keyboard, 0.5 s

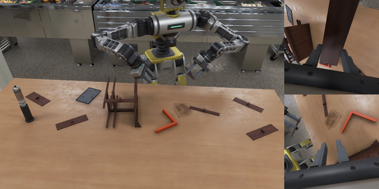R 35 637 962, 55 81 18, -31 40 -86, 24. L 286 742 1157, -64 75 -14, 76 62 -18, 48. Base. Camera 888, -1 61 79, 100 1 0

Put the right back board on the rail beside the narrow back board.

R> d76 r27 w31 k16 q23 l23 L> a24 r38 w6 i23 q25 j20 x10
